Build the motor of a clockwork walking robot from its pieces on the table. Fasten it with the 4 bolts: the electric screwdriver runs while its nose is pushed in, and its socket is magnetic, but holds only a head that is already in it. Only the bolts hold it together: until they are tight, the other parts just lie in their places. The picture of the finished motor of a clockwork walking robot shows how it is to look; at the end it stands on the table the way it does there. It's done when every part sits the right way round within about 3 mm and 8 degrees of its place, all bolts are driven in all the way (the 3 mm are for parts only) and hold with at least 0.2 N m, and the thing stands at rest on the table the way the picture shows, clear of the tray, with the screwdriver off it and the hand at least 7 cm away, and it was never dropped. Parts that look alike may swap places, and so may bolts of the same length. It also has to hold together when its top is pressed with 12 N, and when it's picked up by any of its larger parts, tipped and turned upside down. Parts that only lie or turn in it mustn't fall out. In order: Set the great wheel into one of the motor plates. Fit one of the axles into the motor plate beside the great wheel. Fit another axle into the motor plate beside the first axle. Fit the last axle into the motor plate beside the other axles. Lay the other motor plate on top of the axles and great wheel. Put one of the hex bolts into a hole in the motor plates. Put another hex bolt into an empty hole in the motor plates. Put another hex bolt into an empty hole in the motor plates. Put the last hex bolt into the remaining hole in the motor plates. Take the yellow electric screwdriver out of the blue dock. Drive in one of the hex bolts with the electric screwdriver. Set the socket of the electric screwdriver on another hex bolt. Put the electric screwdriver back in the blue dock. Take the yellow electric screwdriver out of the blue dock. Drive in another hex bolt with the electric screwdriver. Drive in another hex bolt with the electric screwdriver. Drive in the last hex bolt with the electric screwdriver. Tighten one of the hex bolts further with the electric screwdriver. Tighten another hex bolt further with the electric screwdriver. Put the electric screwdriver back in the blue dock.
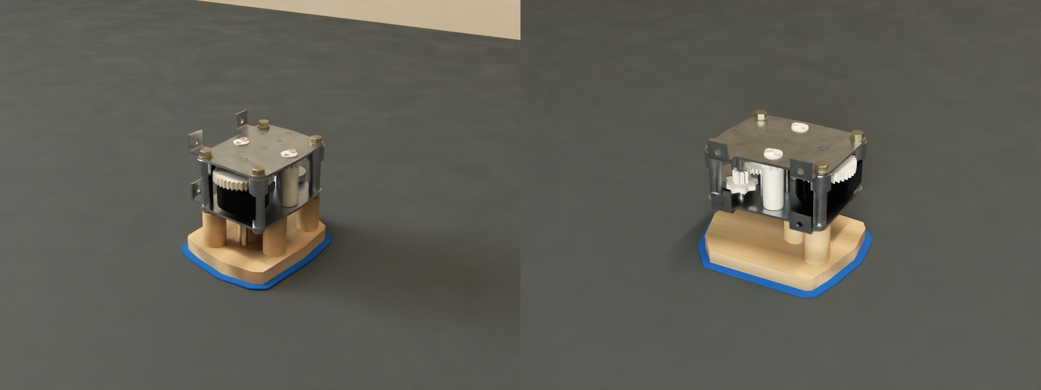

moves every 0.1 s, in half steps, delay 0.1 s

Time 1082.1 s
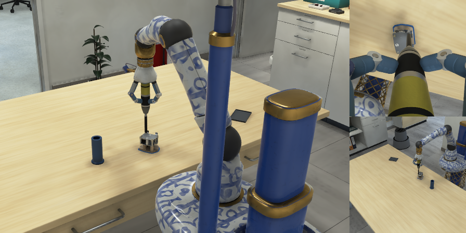C525 R479670639501600501588499548029t500479632i522512632m482510632e506585564

Ri479489485
hold
hold
hold
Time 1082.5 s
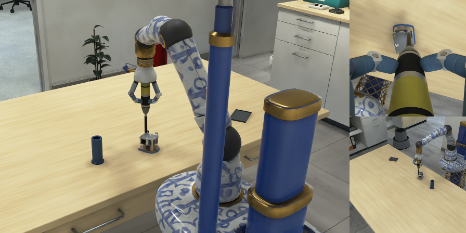C525 R479670639501600501588499548029t500479632i522512632m482510632e506585564

hold
R500498500
hold
R498498500
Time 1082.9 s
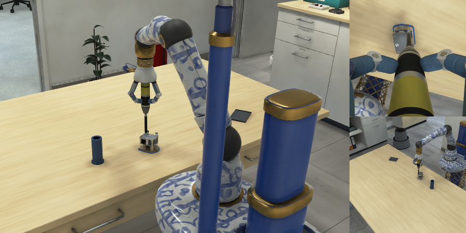C525 R479670639501600501588499548029t500479632i522512632m482510632e506585564

R498500500
hold
hold
hold
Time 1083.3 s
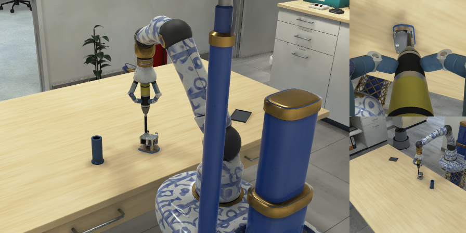C525 R479670639501600501588499548029t500479632i522512632m482510632e505585564

hold
hold
hold
hold
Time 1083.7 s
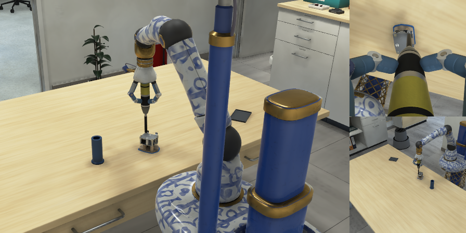C525 R479670639501600501588499548029t500479632i522512632m482510632e505585564

hold
hold
hold
hold
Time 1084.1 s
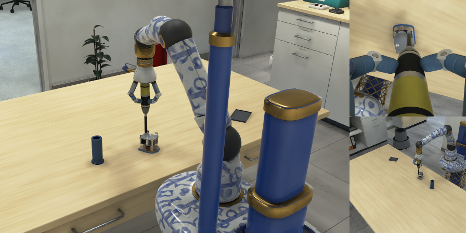C525 R479670639501600501588499548029t500479632i522512632m482510632e505585564

hold
hold
hold
hold
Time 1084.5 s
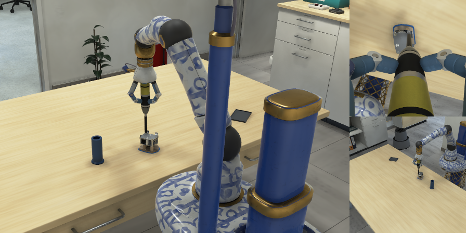C525 R479670639501600501588499548029t500479632i522512632m482510632e505585564

hold
hold
hold
hold
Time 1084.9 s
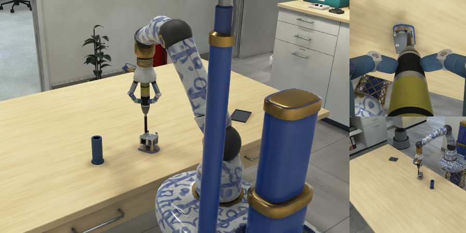C525 R479670639501600501588499548029t500479632i522512632m482510632e505585564

hold
hold
hold
hold
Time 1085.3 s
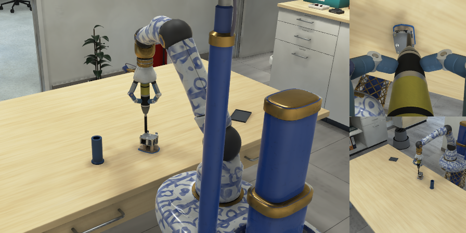C525 R479670639501600501588499548029t500479632i522512632m482510632e505585564

hold
hold
hold
hold
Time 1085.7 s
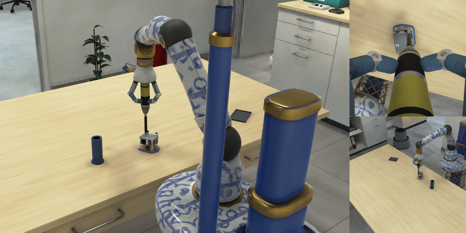C525 R479670639501600501588499548029t500479632i522512632m482510632e505585564

R502500500
R506498499499500504500
R510498500499500506500
R508496502
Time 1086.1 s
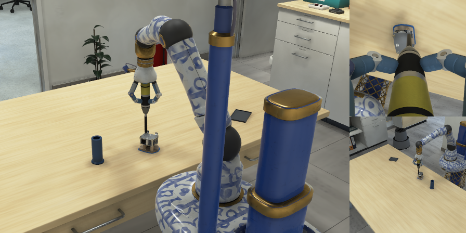C525 R480670639500600501588500548029t500479632i522512632m482510632e506585564

R504496501
hold
hold
hold
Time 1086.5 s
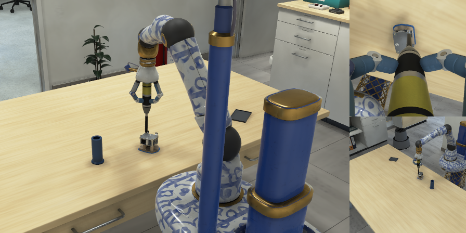C525 R481670639498600500588502548029t500479632i522512632m482510632e507584564

hold
hold
hold
hold
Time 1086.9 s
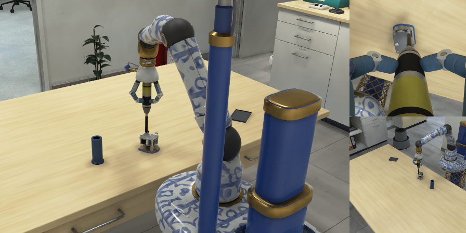C525 R481670639498600500588502548029t500479632i522512632m482510632e507584564

Rm520489483
hold
hold
hold
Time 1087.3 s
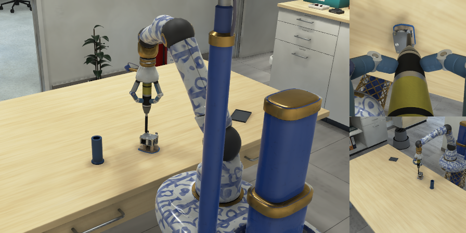C525 R481670639498600500588502548029t500479632i522512632m482510632e507584564

hold
hold
hold
hold
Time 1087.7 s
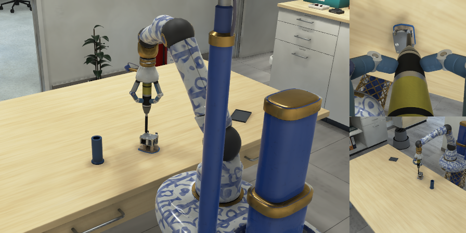C525 R481670639498600500588502548029t500479632i522512632m482510632e507584564

hold
hold
hold
hold
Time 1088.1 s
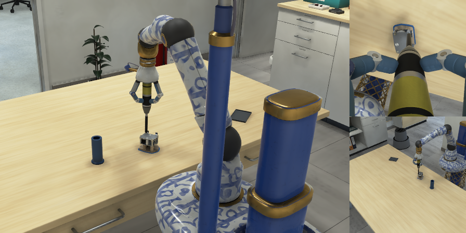C525 R481670639498600500588502548029t500479632i522512632m482510632e507584564

hold
hold
hold
hold
hold
